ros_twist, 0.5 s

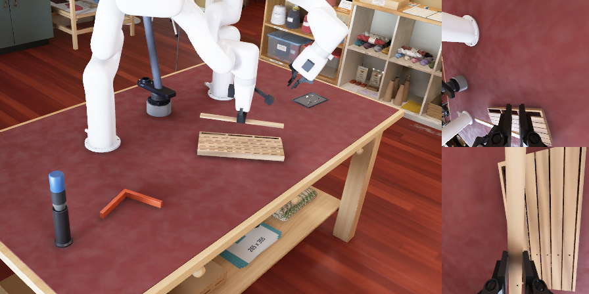R 388 47 118, -10 15 -98, 53 -83 -18, 20. L 441 292 201, -43 -20 -88, 83 28 -47, 10. Camera 1329 -1255 915, -53 68 -51, 76 65 8

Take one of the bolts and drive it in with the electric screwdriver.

right_twist: {linear: {x: -0.019, y: 0.040, z: -0.092}, angular: {x: -0.43, y: -0.32, z: 0.21}}
right_gripper: {position: 0.014}
left_twist: {linear: {x: -0.025, y: 0.159, z: -0.052}, angular: {x: 0.01, y: -0.48, z: -1.02}}
left_gripper: {position: 0.010}
